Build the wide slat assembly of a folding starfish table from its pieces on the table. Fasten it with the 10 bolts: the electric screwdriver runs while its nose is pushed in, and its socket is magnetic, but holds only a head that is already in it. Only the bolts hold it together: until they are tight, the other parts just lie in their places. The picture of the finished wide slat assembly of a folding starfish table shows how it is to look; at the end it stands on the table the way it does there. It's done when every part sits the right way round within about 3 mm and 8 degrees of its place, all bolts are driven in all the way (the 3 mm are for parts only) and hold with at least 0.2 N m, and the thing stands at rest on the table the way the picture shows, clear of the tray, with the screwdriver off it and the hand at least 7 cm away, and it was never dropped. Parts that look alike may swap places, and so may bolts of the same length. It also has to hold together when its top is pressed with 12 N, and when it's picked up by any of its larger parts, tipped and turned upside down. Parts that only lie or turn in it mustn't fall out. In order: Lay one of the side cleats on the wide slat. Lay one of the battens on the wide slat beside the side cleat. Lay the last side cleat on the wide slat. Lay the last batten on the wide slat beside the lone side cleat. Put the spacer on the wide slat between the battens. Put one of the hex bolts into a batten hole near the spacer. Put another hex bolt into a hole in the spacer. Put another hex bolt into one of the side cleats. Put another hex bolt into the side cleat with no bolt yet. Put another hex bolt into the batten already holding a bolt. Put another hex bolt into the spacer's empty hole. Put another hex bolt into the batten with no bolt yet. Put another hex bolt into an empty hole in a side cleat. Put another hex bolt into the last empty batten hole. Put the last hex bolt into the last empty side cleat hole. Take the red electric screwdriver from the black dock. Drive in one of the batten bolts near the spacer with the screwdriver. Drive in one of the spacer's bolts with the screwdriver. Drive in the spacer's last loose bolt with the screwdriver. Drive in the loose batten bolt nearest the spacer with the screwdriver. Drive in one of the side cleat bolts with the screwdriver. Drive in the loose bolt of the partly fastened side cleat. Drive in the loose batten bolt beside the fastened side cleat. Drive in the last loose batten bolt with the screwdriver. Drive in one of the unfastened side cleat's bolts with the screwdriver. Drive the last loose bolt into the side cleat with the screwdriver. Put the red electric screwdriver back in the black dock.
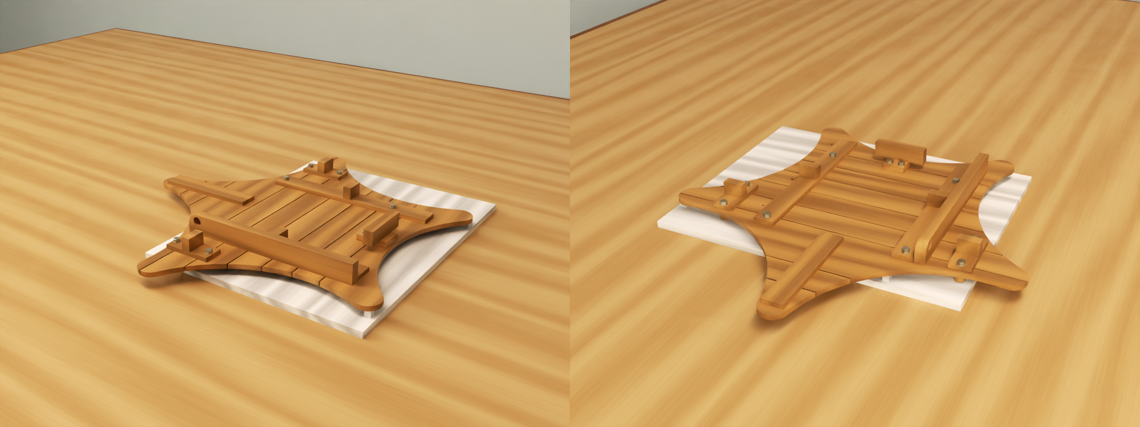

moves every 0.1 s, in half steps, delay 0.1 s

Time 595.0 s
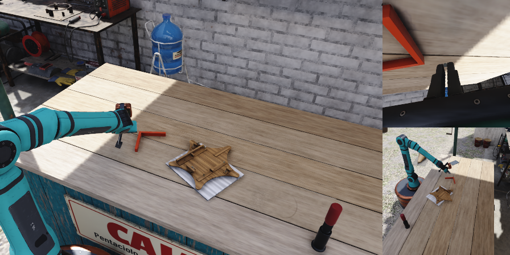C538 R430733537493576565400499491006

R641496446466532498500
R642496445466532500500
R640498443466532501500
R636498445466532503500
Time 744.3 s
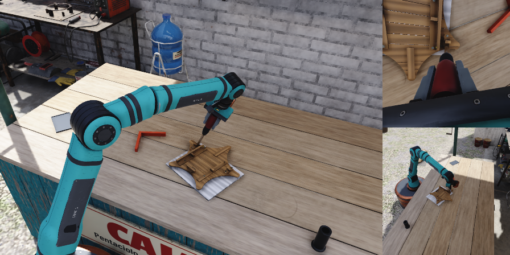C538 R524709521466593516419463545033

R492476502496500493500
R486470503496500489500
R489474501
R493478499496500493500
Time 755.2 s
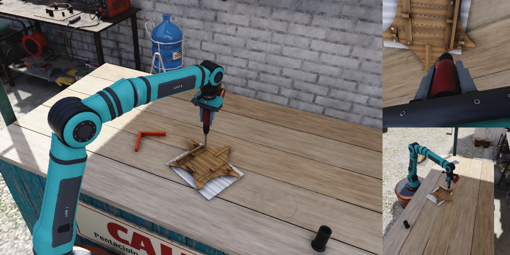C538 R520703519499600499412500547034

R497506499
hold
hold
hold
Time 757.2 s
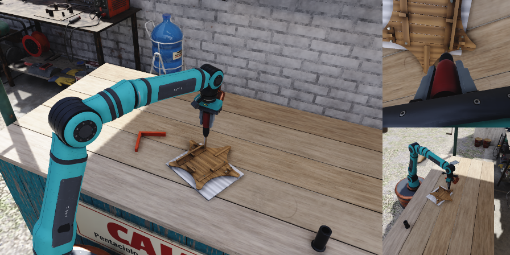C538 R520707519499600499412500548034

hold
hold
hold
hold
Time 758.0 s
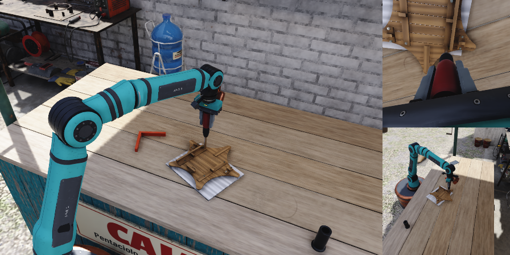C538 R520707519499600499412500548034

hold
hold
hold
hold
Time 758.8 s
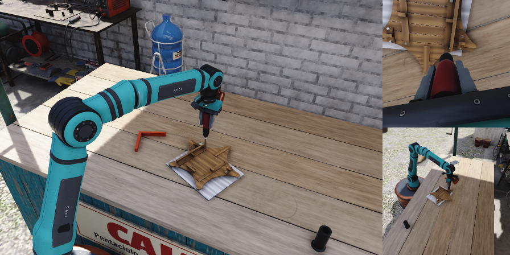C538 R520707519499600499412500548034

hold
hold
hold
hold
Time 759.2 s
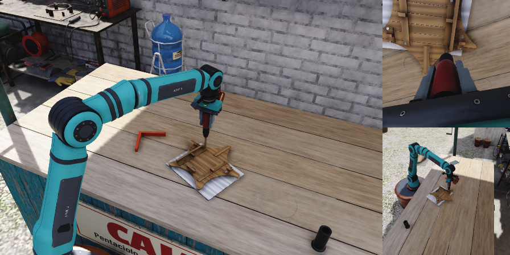C538 R520707519499600499412500547034

hold
R497506499
hold
hold
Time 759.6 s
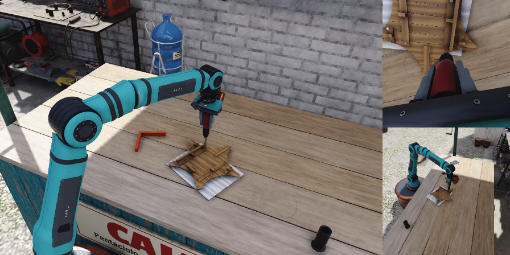C538 R520708519499600499412500547034

hold
hold
hold
R499504498500500500500
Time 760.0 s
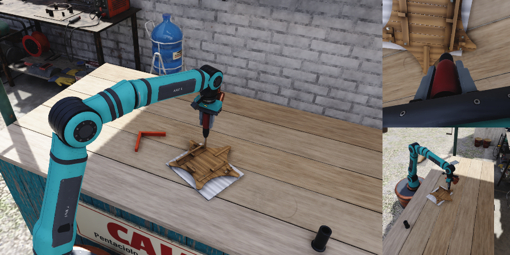C538 R520708519499600499412500547034

hold
hold
hold
R497504499
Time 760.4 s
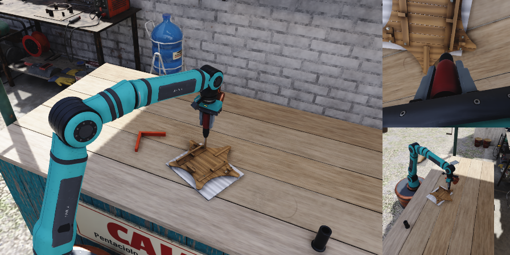C538 R520708519499600499412500547034

hold
hold
hold
hold
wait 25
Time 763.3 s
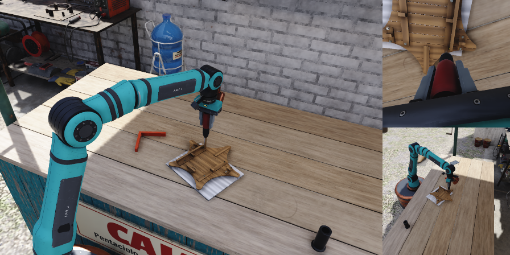C538 R520708519499600499412500547034

hold
hold
R501502497
R503498494504500503500
R512496484511500508500
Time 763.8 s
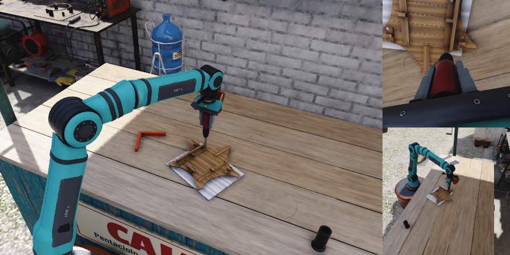C538 R520708519499600499412500547034

R522494473519500515500
R529496462525500521500
R530502459527500522500
R529504457527500522500
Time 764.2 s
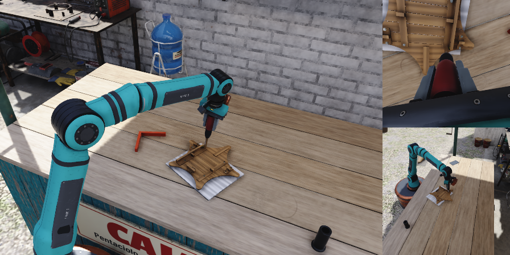C538 R524707515488599512413484546034

R528506458527500522500
R524506465524500519500
R517500476516500514500
R506492490505500506500
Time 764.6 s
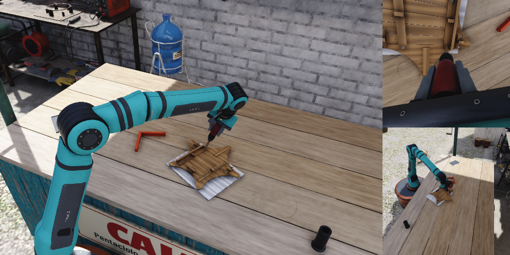C538 R528709509475593528416465542034

R495478503496498497500
R489474510492498493500
R492476506492500493500
R498482496495500494500
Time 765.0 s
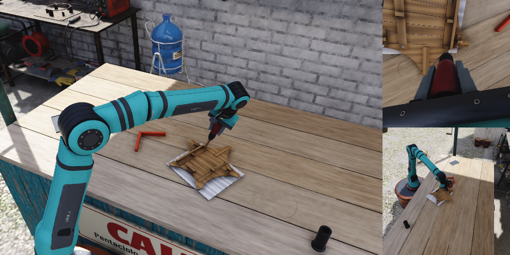C538 R528707509476593527416466542034

R507484487493500495500
R516482478490500489500
R525480469483500484500
R531480459478500480500
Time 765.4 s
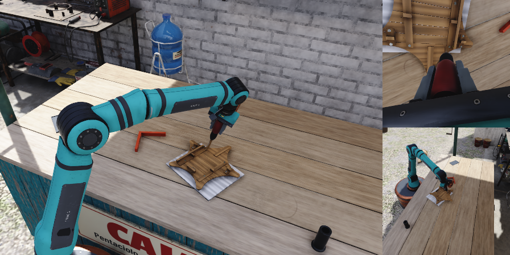C538 R530705507480595522415472544034

R536480452473500478500
R538482451472500476500
R534484457475500479500
R525486466480500483500
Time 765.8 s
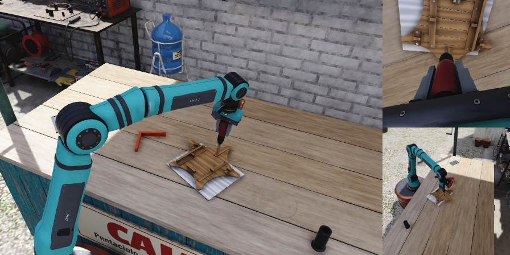C538 R536703500491599509412487546034

R518488474486500487500
R511490483491500491500
hold
hold
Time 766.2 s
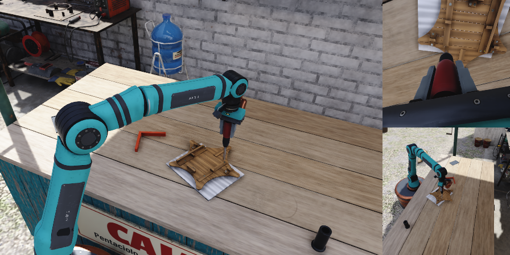C538 R540701495499600499412500547034

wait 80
R497496499
R499504503
R502512504
R502516504
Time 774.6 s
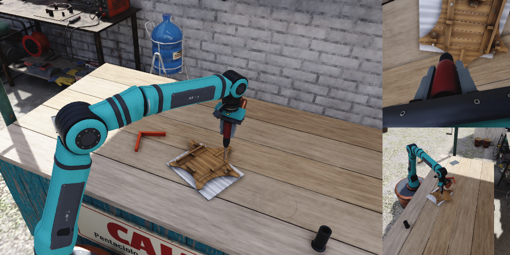C538 R540701495500600499412500547034

R500514500
R497508499
R497504499
hold
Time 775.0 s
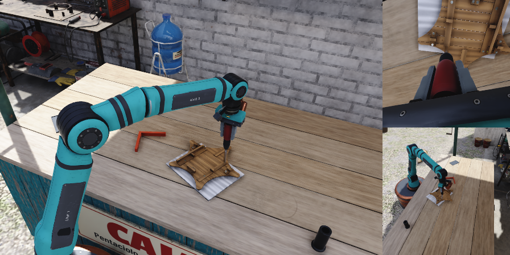C538 R541705496500600499412500547034

R497498499
R497498499
hold
hold
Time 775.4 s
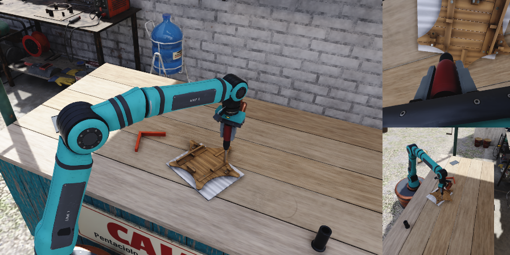C538 R541706496500600499412500547034

hold
R497498499
R497502499
R497506499
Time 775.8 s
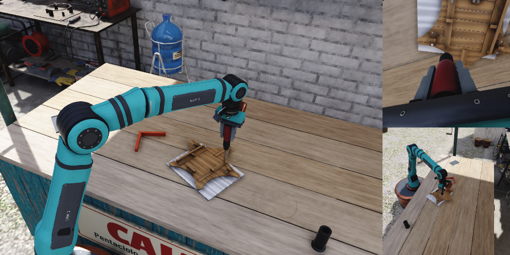C538 R541706496500600499412500547034

R498510501
R498510501
hold
R499506498
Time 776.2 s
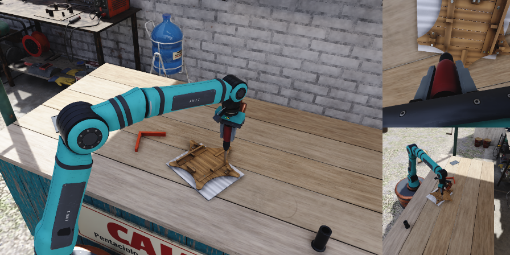C538 R541706496500600499412501547034

hold
hold
hold
hold
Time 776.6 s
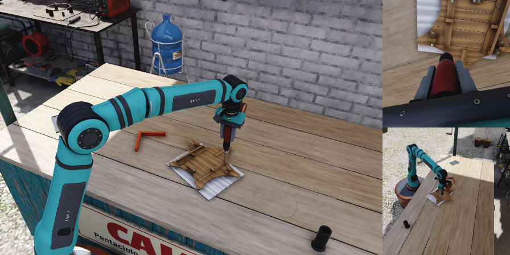C538 R541707496500600499412500547034

R497506499
hold
R497506499
hold
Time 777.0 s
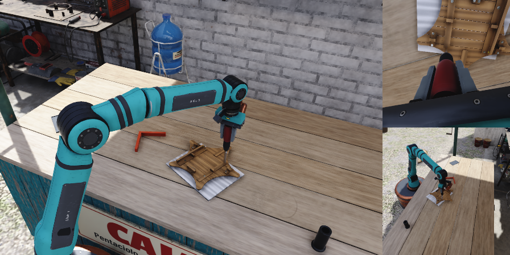C538 R541707496500600499412500547034

hold
R497506499
hold
hold
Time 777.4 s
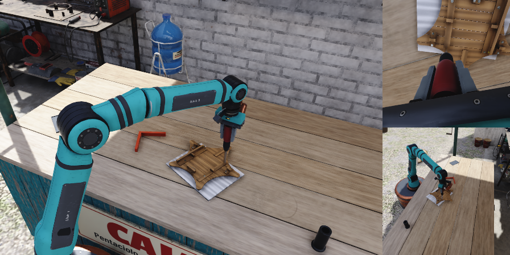C538 R541707496500600499412500547034

hold
hold
R497506499
hold
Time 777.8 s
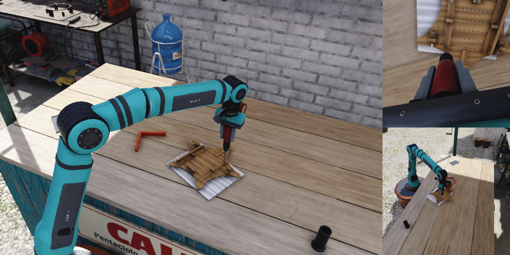C538 R541707496500600499412500547034

hold
hold
hold
R497506499
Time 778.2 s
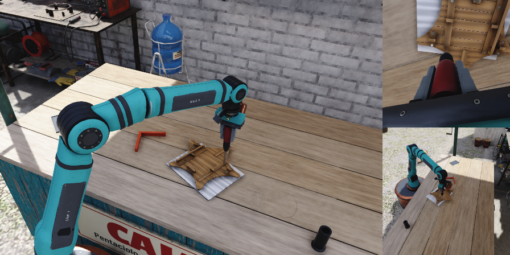C538 R541707496500600499412500547034

hold
hold
hold
hold
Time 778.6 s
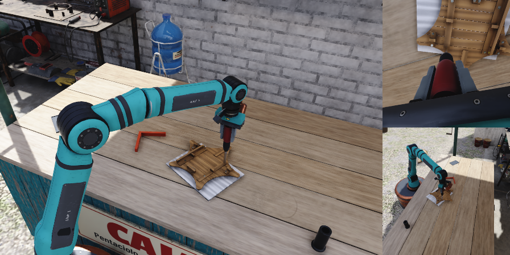C538 R541707496500600499412500547034

R497506499
hold
hold
hold
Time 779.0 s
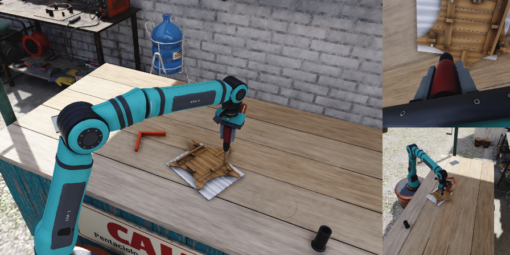C538 R541708496500600499412500547034

hold
R497506499
hold
hold
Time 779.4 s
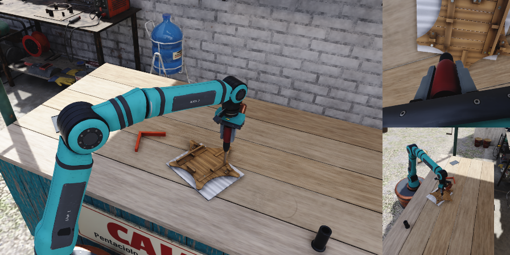C538 R541708496500600499411500546034

R497506499500502500500
hold
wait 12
R499504498
R502500495504500503500
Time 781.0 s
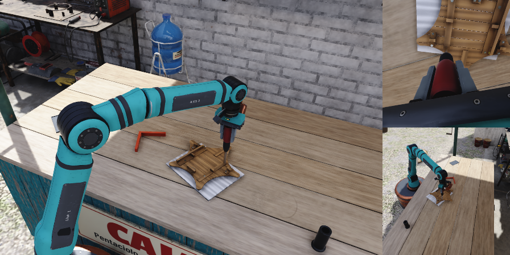C538 R541708496500600499412501547034

R507496487510500506500
R515496476517500511500
R521500466525500516500
R525506462531500520500
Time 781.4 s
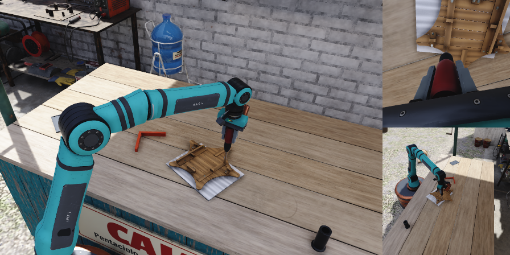C538 R542707494495600506412493547034

R528508458532500522500
R528510458532500522500
R524508460528500519500
R516504469520500512500
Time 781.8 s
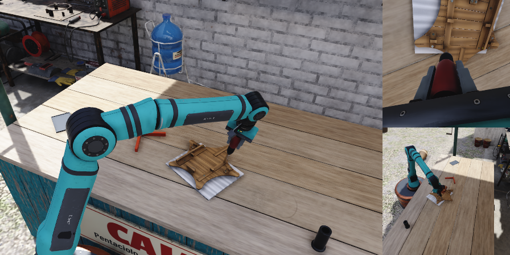C538 R547708487480595526415470543034

R505494484
R495482498498500496500
R489472510492500493500
R489472510493500495500
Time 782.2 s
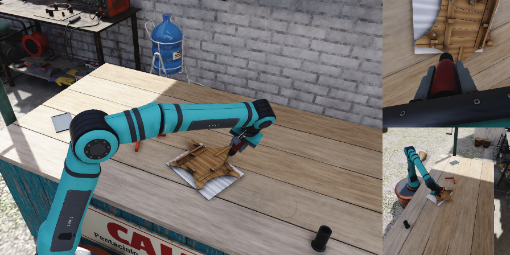C538 R548708485478593531416466541034

R494478505494500496500
R497482499493500495500
R499482498489500492500
R498480501483500488500
